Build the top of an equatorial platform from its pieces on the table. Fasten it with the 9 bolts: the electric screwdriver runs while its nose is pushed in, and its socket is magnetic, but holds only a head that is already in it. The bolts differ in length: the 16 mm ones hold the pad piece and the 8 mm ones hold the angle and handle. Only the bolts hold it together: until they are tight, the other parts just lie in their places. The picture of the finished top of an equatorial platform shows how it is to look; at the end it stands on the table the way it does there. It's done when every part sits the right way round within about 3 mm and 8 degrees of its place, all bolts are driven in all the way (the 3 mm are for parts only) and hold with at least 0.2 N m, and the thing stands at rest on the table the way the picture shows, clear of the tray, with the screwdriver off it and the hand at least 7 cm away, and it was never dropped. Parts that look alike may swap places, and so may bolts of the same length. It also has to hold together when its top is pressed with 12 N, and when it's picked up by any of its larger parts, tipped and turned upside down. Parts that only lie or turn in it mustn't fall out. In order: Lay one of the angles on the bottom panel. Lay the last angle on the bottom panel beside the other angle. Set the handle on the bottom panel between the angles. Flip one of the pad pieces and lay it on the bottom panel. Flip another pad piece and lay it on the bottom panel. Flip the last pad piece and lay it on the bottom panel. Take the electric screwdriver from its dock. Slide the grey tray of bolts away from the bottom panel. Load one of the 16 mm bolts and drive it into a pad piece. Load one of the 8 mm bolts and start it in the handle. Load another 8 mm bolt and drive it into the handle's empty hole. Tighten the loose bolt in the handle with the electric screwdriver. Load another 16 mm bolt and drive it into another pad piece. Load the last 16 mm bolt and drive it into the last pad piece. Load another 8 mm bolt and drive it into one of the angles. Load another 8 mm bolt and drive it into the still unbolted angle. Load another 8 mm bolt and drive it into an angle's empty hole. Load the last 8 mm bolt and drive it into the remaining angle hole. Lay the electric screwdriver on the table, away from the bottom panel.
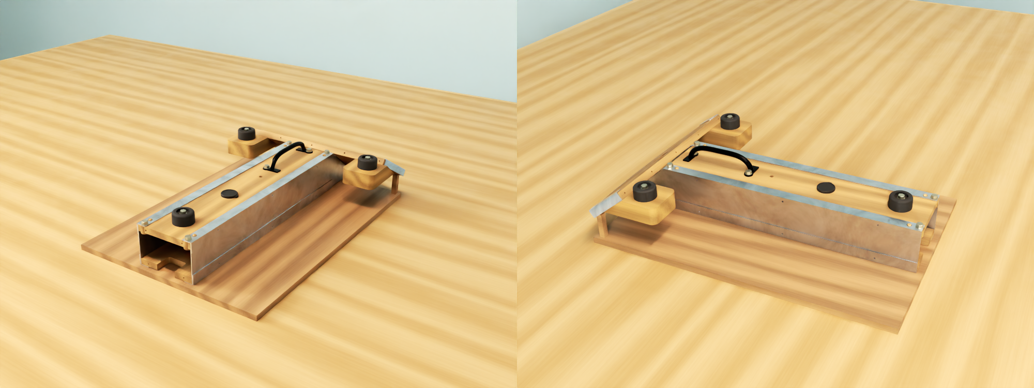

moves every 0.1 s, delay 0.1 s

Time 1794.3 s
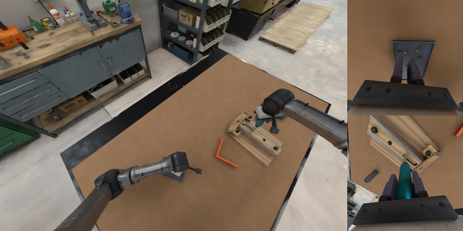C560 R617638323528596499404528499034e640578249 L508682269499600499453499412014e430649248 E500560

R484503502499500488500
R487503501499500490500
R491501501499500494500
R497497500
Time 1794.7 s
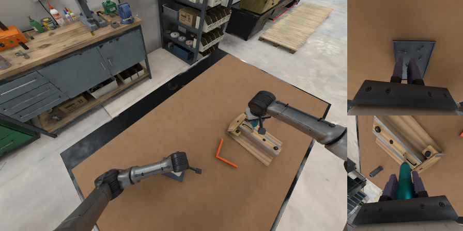C560 R611639323543590499410543499034e636579256 L508682270499600499453499412014e430649248 E500560

R502492500500500501500
R504491500e504493497
R503492500500500502500 Le500502500
R502493500500500502500
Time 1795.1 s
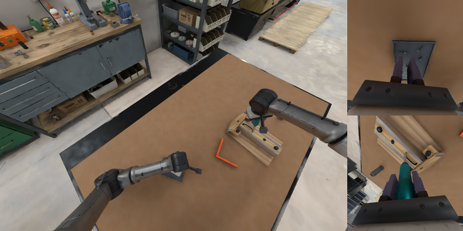C560 R611639326542591499409542497034e636580259 L508684271499600499454499411014e430652248 E500560

hold
hold
hold
hold
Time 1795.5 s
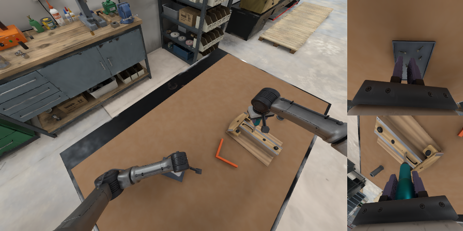C560 R611638326540591499409540497034e637579259 L508685271499600499454499411014e431652248 E500560

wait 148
L501500500500500500497
L502502500500500500507
L504504499
L506506497500501500500
L507508497
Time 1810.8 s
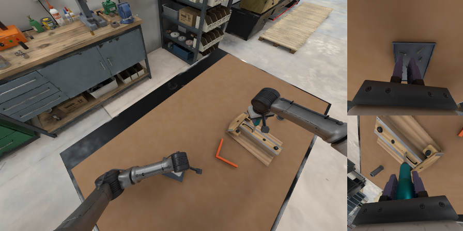C560 R611638326540591499409540497034e637579259 L509685270499600499454499411014e431652248 E500560

L505509497501501500500
L503508498
L501505499
L501503500
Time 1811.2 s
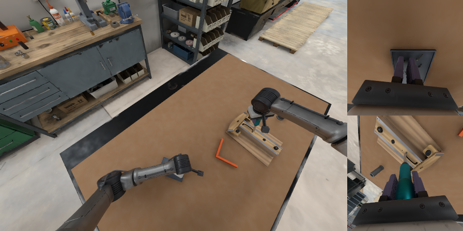C560 R611638326540591499409540497034e637579259 L511689269499600500453499412011e433653247 E500560

hold
hold
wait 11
L500501501
hold
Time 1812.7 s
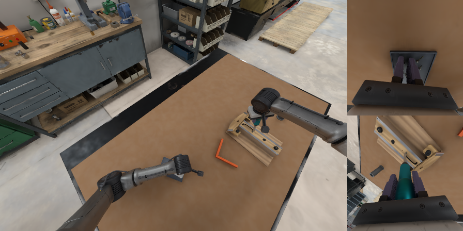C560 R611638326540591499409540497034e637579259 L512690269499600500453499412011e433653246 E500560

hold
L500500500
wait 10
L500500500500500500497
L500500500500500500507
hold
hold
hold
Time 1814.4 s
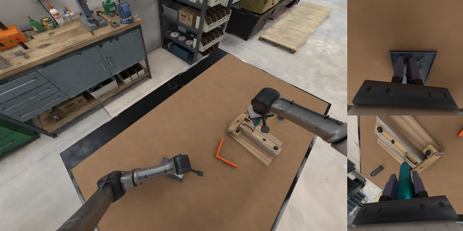C560 R611638326540591499409540497034e637579259 L512690269499600500453499412008e433653246 E500560

L500500500500500500497
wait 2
L501500501500500500507
L501500501500500500497
hold
